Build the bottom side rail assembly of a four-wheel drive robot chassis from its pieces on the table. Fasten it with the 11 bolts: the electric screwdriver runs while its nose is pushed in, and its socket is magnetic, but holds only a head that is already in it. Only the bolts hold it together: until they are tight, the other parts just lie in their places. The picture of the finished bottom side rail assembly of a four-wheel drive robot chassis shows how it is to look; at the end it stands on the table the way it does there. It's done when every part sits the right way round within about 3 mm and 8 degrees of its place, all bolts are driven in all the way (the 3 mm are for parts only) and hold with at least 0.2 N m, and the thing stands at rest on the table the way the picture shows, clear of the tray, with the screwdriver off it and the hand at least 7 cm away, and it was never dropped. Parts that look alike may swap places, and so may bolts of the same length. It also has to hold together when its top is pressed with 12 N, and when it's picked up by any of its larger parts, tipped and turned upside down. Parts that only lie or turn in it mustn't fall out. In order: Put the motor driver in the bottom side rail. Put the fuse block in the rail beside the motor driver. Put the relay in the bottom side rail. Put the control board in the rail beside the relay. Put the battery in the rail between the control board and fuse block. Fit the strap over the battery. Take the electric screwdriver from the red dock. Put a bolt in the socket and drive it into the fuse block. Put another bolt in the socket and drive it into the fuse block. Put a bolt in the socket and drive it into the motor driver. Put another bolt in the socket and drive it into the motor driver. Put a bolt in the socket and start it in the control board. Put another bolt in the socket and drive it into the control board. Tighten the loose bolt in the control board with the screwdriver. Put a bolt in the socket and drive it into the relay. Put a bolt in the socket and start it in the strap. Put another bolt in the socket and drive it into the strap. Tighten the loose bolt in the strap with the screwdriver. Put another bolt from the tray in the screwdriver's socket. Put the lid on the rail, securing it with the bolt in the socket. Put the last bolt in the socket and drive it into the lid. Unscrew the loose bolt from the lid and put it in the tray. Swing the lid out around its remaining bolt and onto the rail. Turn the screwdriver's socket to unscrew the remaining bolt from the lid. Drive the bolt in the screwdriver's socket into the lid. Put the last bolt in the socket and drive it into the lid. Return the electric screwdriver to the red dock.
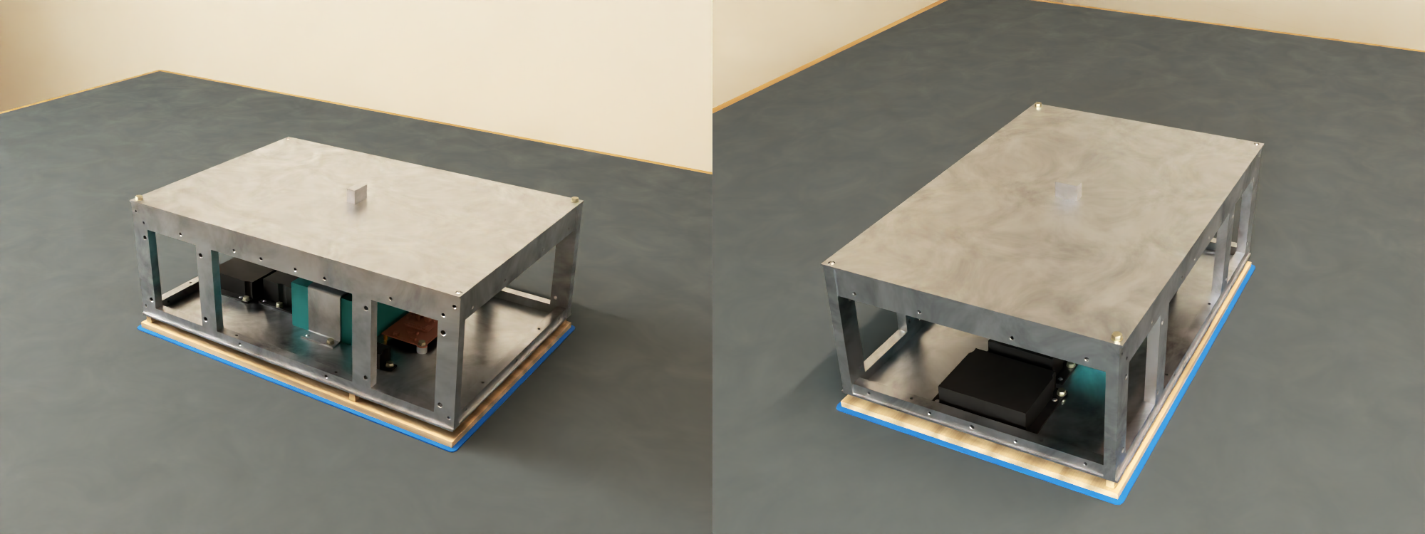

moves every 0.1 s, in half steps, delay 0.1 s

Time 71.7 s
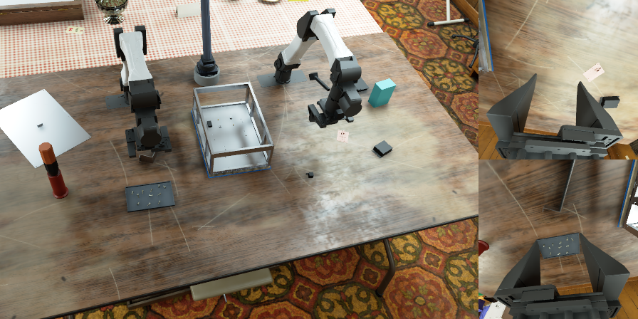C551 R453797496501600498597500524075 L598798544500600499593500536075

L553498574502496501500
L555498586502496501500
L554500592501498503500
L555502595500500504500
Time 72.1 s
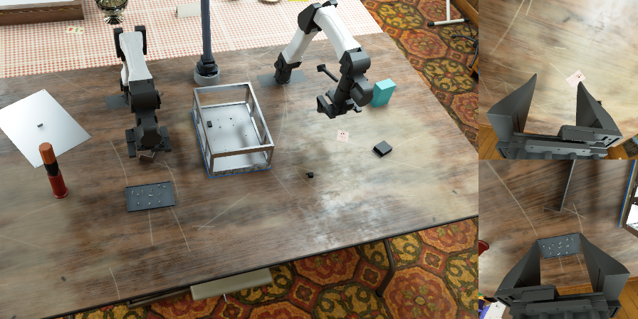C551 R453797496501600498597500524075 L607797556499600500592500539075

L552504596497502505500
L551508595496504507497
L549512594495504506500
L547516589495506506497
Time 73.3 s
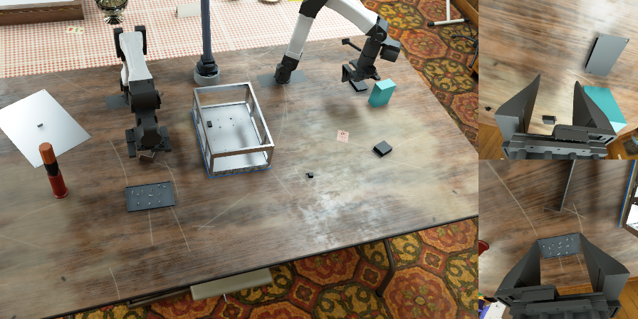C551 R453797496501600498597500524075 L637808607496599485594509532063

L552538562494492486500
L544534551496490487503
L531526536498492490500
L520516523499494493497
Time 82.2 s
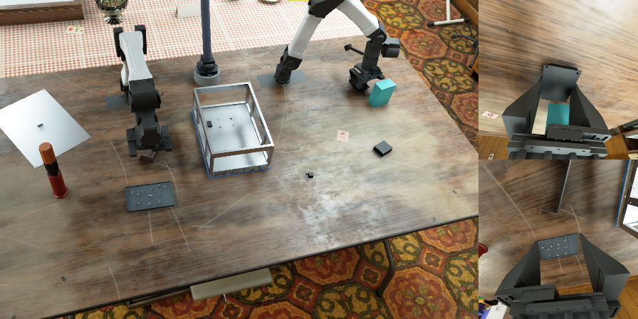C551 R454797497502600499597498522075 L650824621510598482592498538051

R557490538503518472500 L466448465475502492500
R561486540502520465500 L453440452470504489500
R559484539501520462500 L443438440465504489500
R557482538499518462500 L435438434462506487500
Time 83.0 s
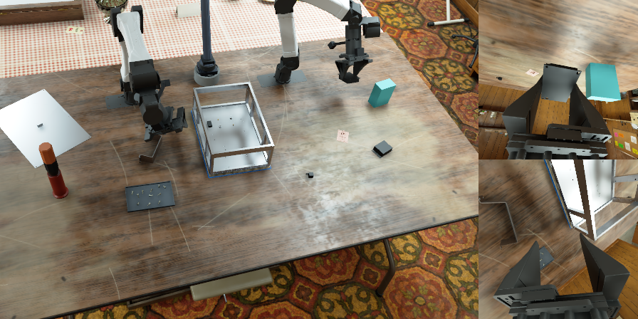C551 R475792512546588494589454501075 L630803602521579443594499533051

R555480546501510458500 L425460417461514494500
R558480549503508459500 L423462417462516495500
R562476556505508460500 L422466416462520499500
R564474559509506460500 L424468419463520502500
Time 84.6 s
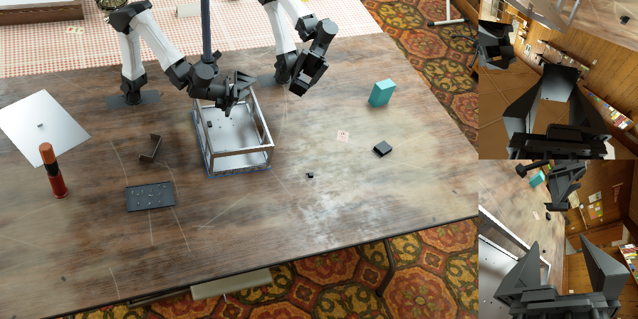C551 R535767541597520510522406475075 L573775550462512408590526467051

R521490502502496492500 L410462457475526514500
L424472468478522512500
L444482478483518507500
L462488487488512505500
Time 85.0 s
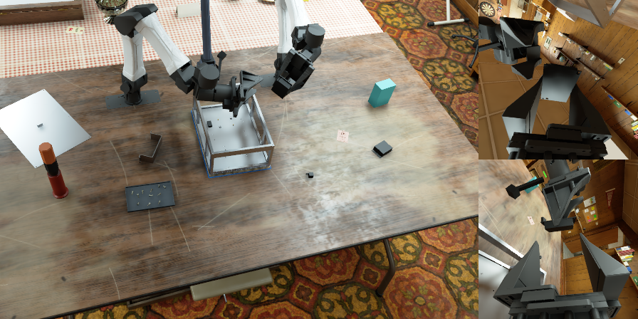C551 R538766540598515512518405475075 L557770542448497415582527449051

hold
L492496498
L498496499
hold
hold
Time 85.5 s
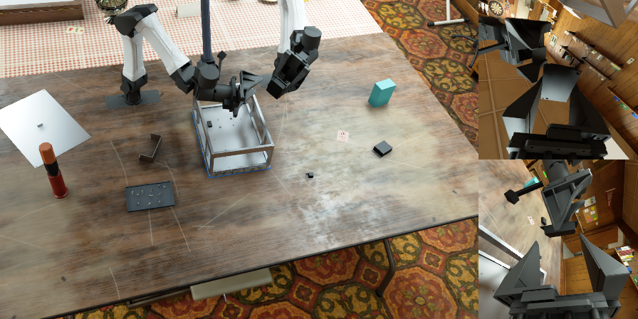C551 R538766540598515512518405475075 L554770540445493417579527445051

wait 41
R502498501
R509500500501500498500
R514500498
R518500496501502498500
R518498496499502497500
R518500496499502497500
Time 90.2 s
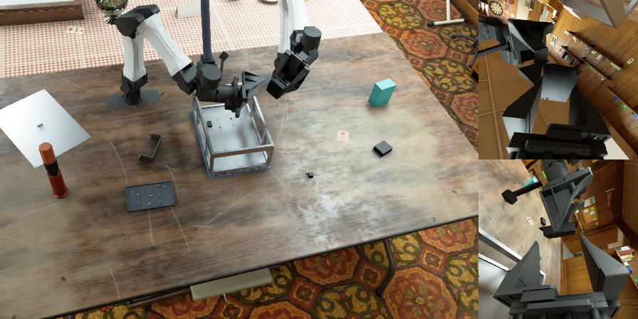C551 R540766540598515512517405474075 L554770540445493417579527445051

R520502496
R518502496501502498500
R520502496501502498500
R521504497
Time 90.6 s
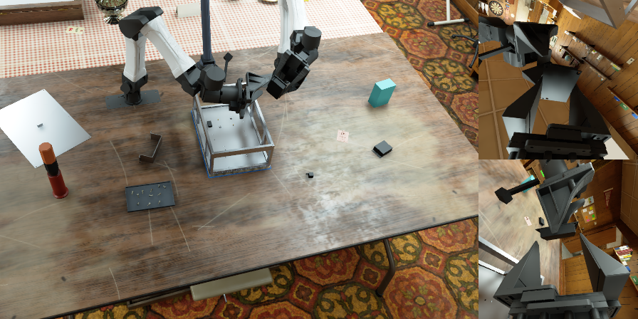C551 R544766539598513511516405474075 L554770540445494417579527445051

R522504500
R522504500
R521502499
R522502500
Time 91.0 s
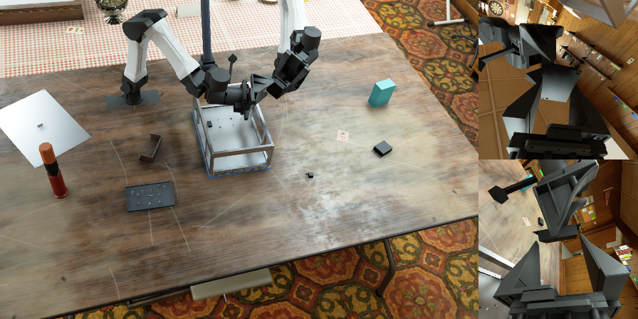C551 R548767539599513511515405474075 L554770540445494417579527445051

R520500501
hold
R504500500
hold
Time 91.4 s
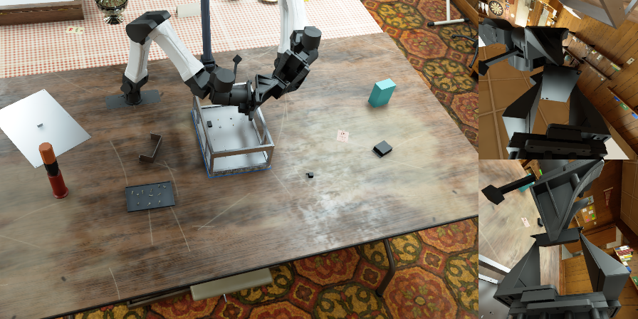C551 R551768539599513511515405474075 L554770540445494417579527445051

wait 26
R503500499500502500494
hold
R501500498500500500494
hold
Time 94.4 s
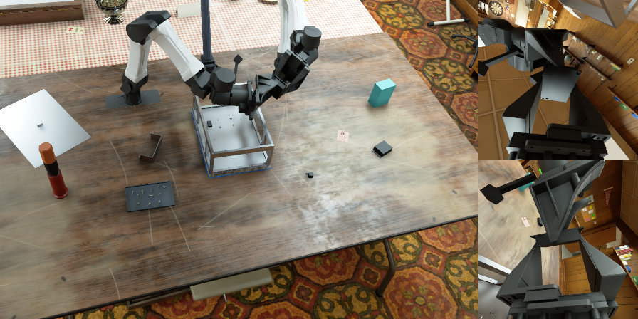C551 R551768539599513510515405474067 L554770540445494417579527446051

R501500503500500500494
hold
R500500500500500500494
hold
R500500500
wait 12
L500496500497500501514
R500496500501500498500 L499500502500500500500
R500494500499500497500 L499504502
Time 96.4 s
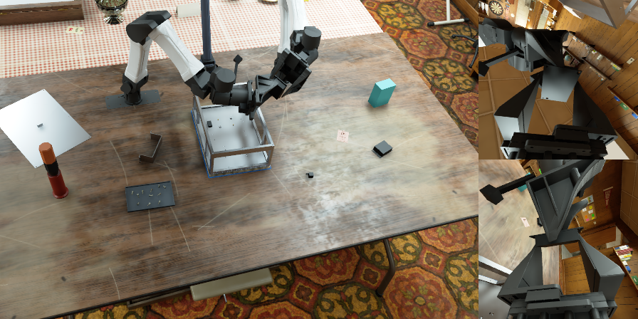C551 R551768539599513510515405474067 L554770540445493417579527445065

R500492500
R500492500499500497500
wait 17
L500498500500500500500
hold
hold
L500500500
hold
hold
hold
hold
hold
hold
hold
hold
R496494498497500496500 L503500504
R494498495496502498500 L507500508
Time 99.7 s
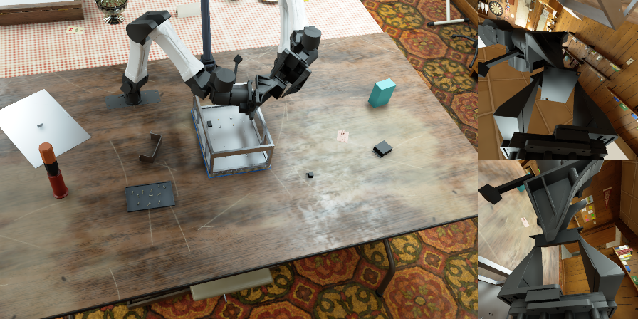C551 R551768539599513510515405474067 L554771541445494417579527446065

R488508487493504501500 L515502514502500501500
R481518475487508504500 L526506520505498503500
R473530464482512509500 L538508519510494503500
R468538457477514515500 L550512516516490504500
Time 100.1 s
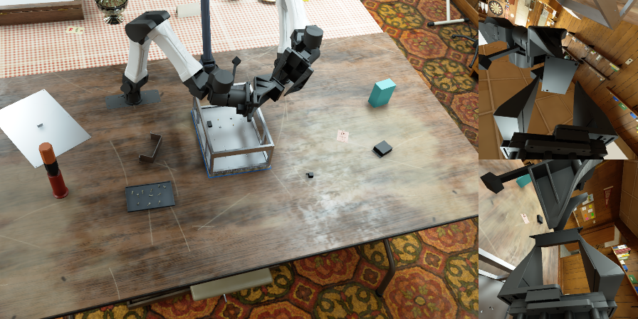C551 R549770537599515507516404478067 L557771543445494416579528446065

R468540452476516521500 L558512509524484505500
R470538453477516524500 L559512503528480507500
R472536457478514527500 L555510497531476505500
R476532463477514529500 L552512495532476503500
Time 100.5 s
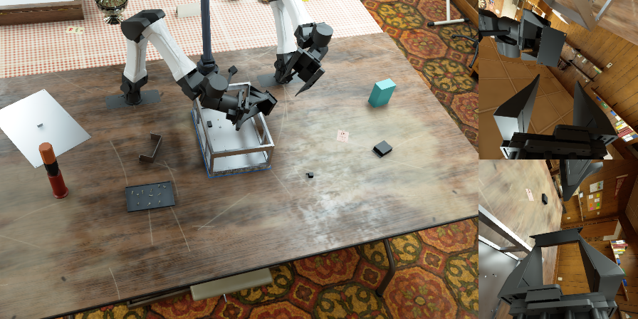C551 R543777529596527494527404489067 L567772545454504411583538459065

R480528470478512529500 L549514496533474501500
R482526473478512531500 L547516499536474500500
R484526478478510531500 L548516502537476498500
R486526479478510531500 L548516506538478497500
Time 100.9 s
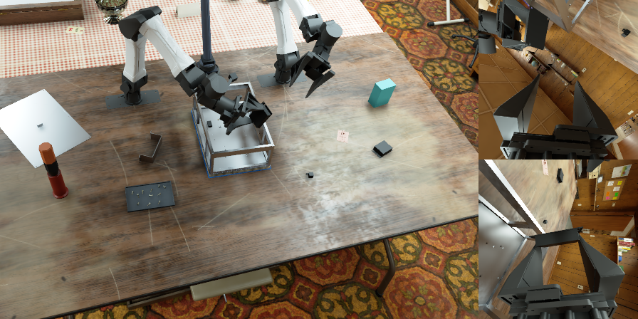C551 R539783523588544481545411499067 L575774545469523408587545482065

R487528482478508531500 L546516507538480497500
R488528480478508531500 L545518509540482496500
R487530482478506531500 L541518512541482494500
R488528485476506530500 L538516513541484494500
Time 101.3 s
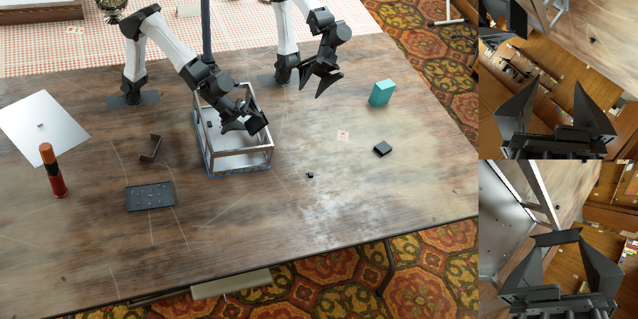C551 R537788520577557470561421507067 L582775546480543412589546502065

R489528486476504530500 L538516513541486494500
R491528487476504530500 L537516512539488493500
R491528487476504530500 L538516514542488492500
R489528486474504529500 L539516515542490492500
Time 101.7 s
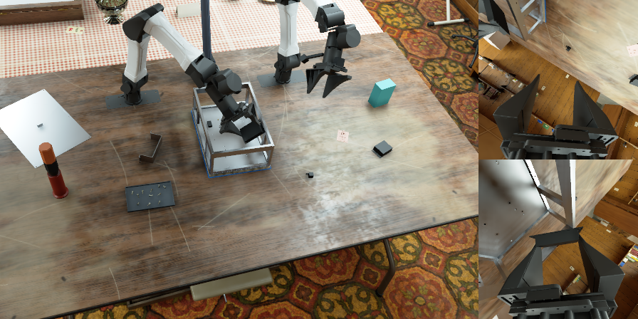C551 R534795517560567457578440516067 L590777548492568427589538524065

R490528484474504529500 L542518514543492490500
R490530484474502529500 L539520511543494490500
R490530484476502530500 L538520508543494490500
R490530484475502532500 L538522505542494492500
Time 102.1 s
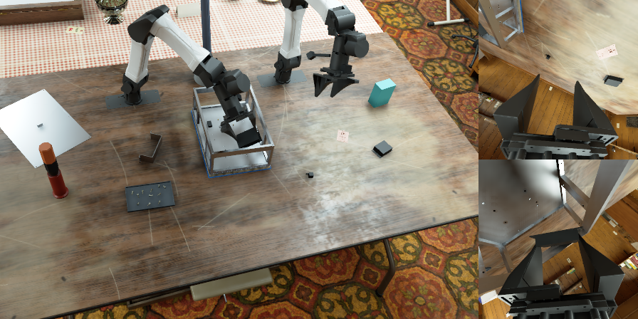C551 R532801514545570444589460522067 L598779550500585448589524538065

R488532483475504532500 L539528502542496492500
R487540482476504530500 L542536501540496491500
R487544482479504528500 L540542500538496492500
R484542483483502525500 L536546500531496496500
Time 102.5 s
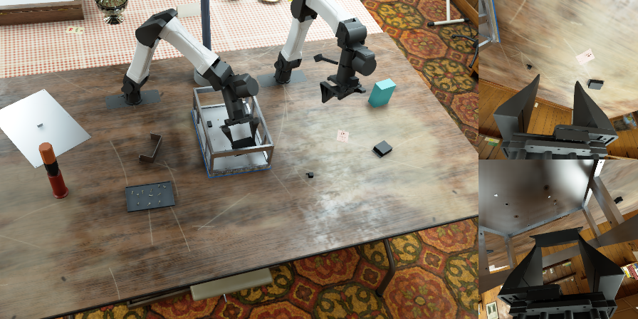C551 R530807512531569434595481525067 L604783550505595469589510544065

R486536484488502519500 L528542498521498497500
R489528486494502513500 L517532497514498498500
R495516488 L510520498
hold
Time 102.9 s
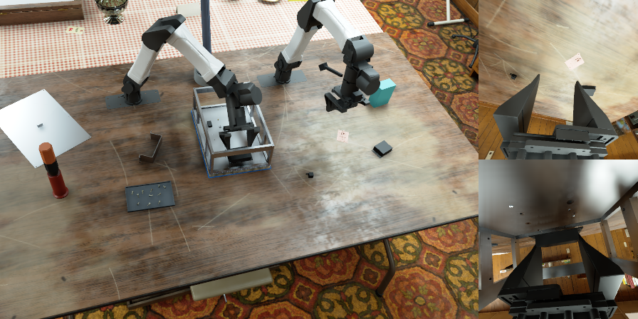C551 R527815509518566428597499524067 L610791549508599488588499547065

hold
R502500496 L502502501
R502500496497500501500
hold
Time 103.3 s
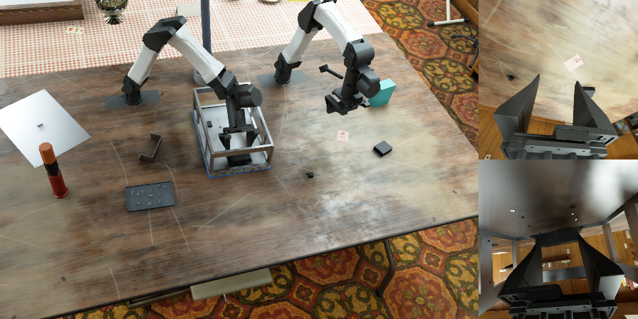C551 R527816509518567428597500524067 L610792549508599489588498547065

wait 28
R502502496
R501506498498502499500
R501510498
R498510495
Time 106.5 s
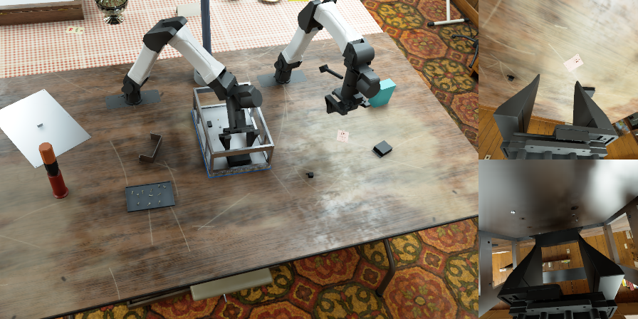C551 R527817509517566427597501524067 L610792549508599489588498547065

R500506496
R501502498
hold
hold
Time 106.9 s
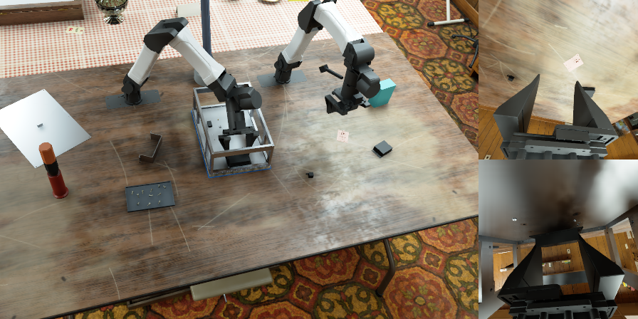C551 R526819509517566427597501524067 L610792549508599489588498547065

hold
R502498496
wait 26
R504502497501500498500
R503504499
R504504500
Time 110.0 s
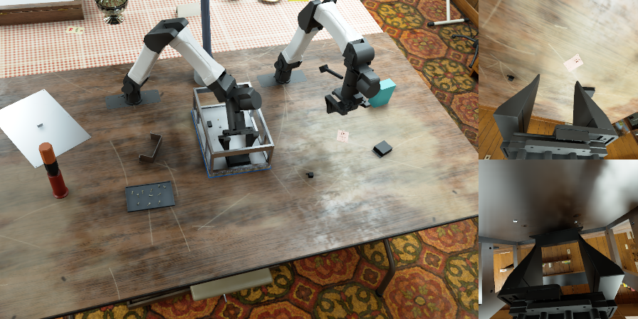C551 R526819509517567428597500524067 L610792549508599489588498547065

R503504499
R501504498500500500500
R501504498
R502504501
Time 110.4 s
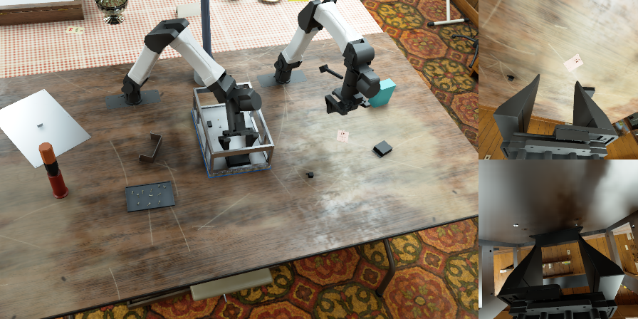C551 R526820509517567428597501524067 L610792549508599489588498547065

R503502499501500498500
R503504499
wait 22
R504502502501500498514
R504504502
R502506501503500499500
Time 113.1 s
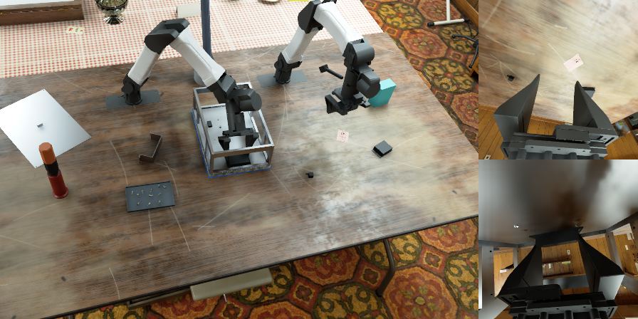C551 R526820509517567428597501524068 L610792549508599489588498547065

R499504502
R499502502502500501500
hold
hold
R500500500
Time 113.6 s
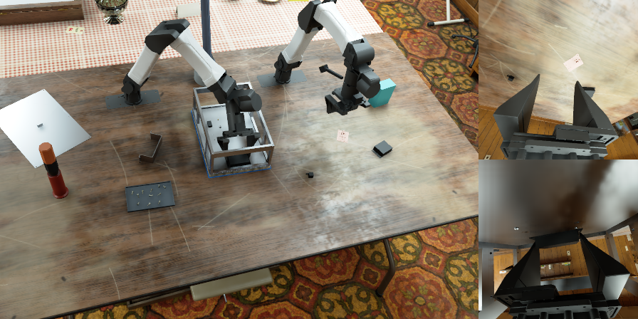C551 R527821509517568428597501524075 L610792549508599489588498547065

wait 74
R500500500 L508502497
R499494502 L516508495499498497500
R499486502 L532514489497496496500
R498478499 L552522481496492496500
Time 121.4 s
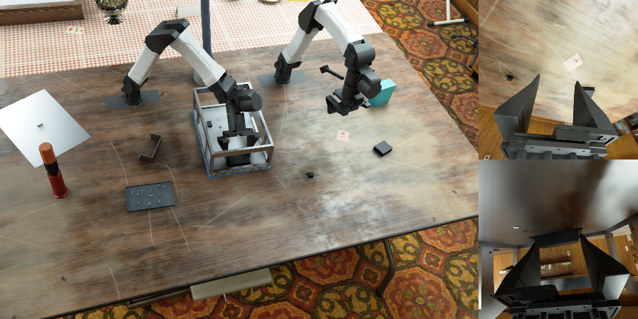C551 R526821509517568429597501524075 L612793549508599489588498547065

R500472500500498500500 L572530473494490495500
R500464504 L589538471490488493500
R494454508500496500500 L600544474488488492500
R484442510502492501500 L604548476489488490500
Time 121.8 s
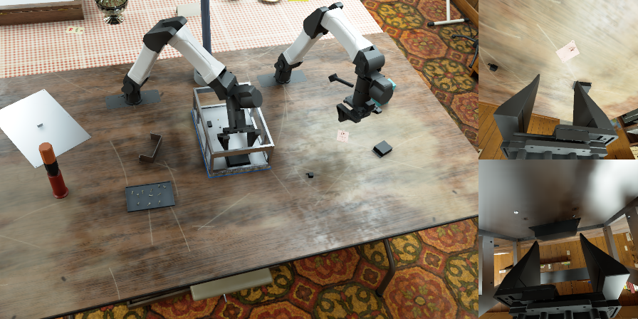C551 R526816509517568429597501524075 L623798544512598486585497553065

R471432512504488502500 L605550479489490490500
R458424512506486505500 L607552480488490492500
R441420506509488509500 L601550482489492495500
R427424503513490513500 L589546484493494496500
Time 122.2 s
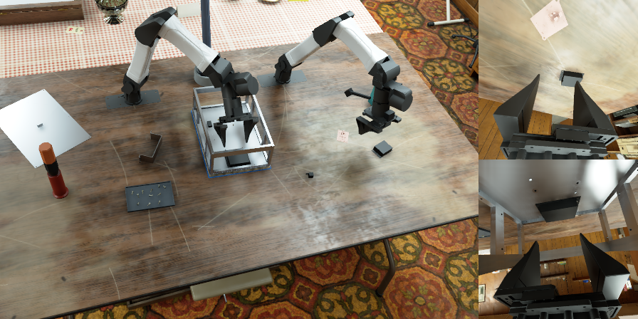C551 R522804512521569431595502531075 L643808540519596479580496559065

R414432501519492516500 L570538490495496497500
R400442503523492521500 L548530493496498498500
R394454507529494523500 L530520495
R389466511530496524500
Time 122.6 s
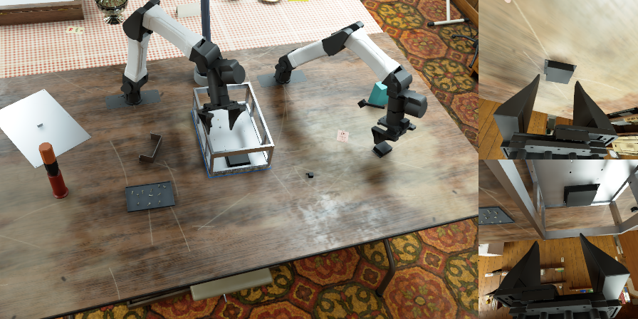C551 R507790512517578440593507537075 L657816538522595476578497562065

R390478514532498525500
R391490521533498523500
R393502526534498522500
R395514530535500520500
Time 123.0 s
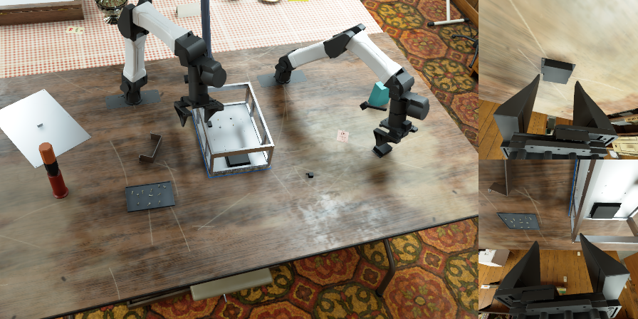C551 R486785513505591458591514540075 L659817538522594476578497562065

R400528530534502517500
R404540530532506512500
R408554527530508506500
R410568522529514501500
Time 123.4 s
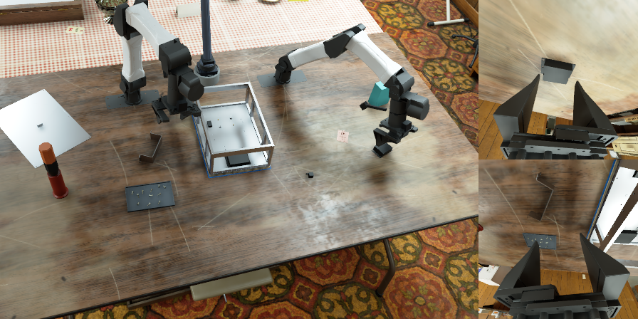C551 R467790518494597478590515542075 L659817538522594476578497562065

R419572515524518497500
R428566509520520492500
R444554505513518491500
R462538505509514491500
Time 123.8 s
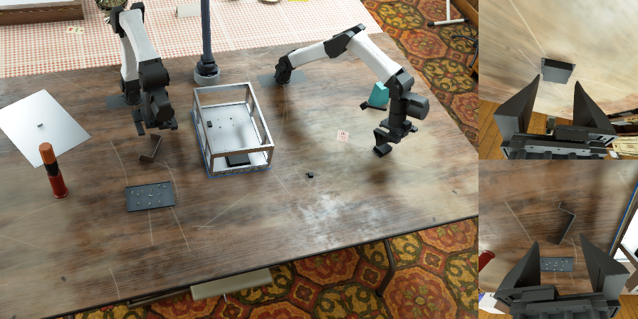C551 R451803521494600495594507534075 L659817538522594476578497562065

R478522504505508494500 L500502500
R488510501504504497500
hold
R500502500
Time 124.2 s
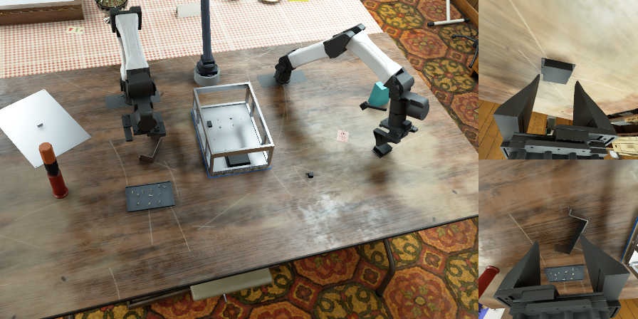C551 R445808521498600499596502527075 L658817538522594476578497562065

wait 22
L499502497
L497506496
L496508496497502501500
L494510495496502500500
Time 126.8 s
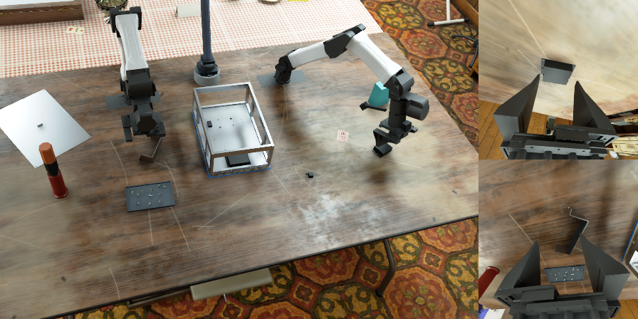C551 R445808521498600500596502527075 L658817538522595476578497562065

L494512495
L496518496
L499524497
L500526496
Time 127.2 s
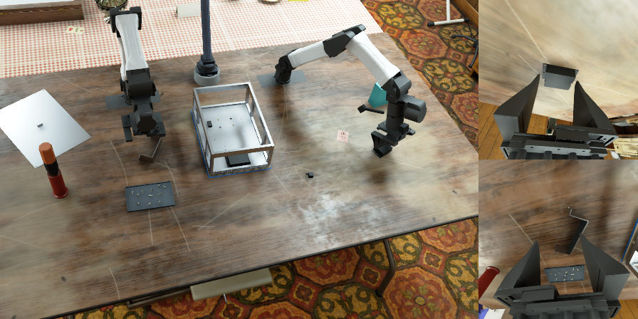C551 R445808521498600500596502527075 L657821537522594475579498561065

L500524496
hold
hold
hold
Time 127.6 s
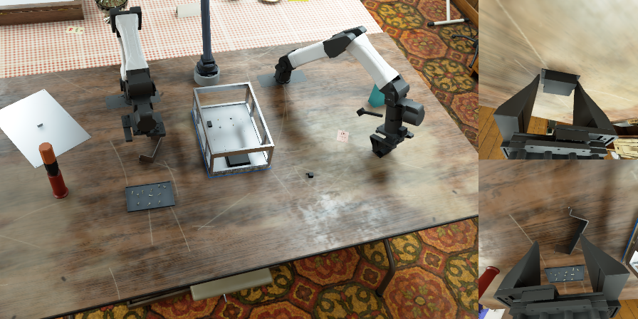C551 R445808521498600500596502527075 L658824537522594474579498561065

L499504497500500500494
hold
L500502500500500500494
hold
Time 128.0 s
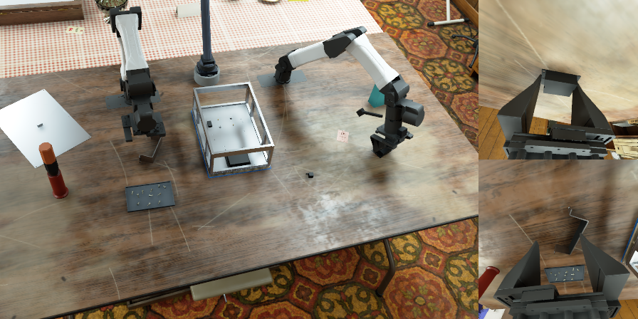C551 R445808521498600500596502527075 L658824536522594474579498561053

L499502497500500500494
hold
L501500498500500500494
hold
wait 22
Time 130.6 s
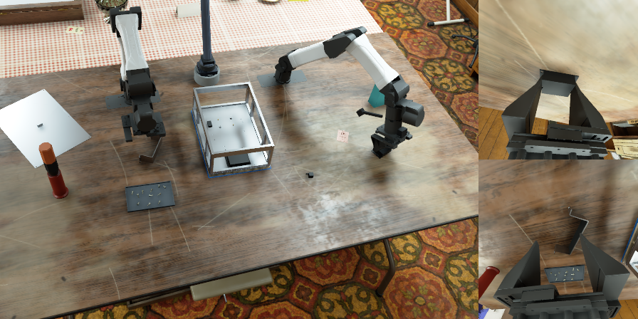C551 R445808521498600500596502527075 L657824537522594474579498561051

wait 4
L497496496
L492488494499500502500
L480478486500502504500
L466468474502504505500
L448456460504506506500
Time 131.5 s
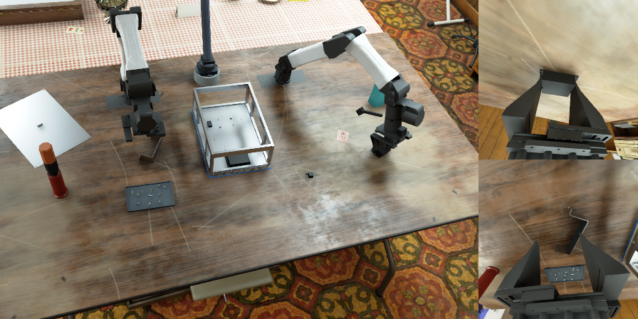C551 R445808521498600500596502527075 L655822535521595475579499561051

L433450455504508506500
L420448451504508506500
L413450451502508505500
L406450455501506503500
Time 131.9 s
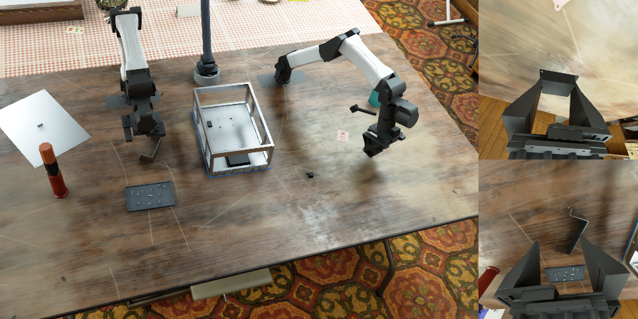C551 R445808521498600500596502527075 L643812526516596476583501556051

L404452459502506501500
L401452457500508500500
L398452458498508499500
L395456463496508498500
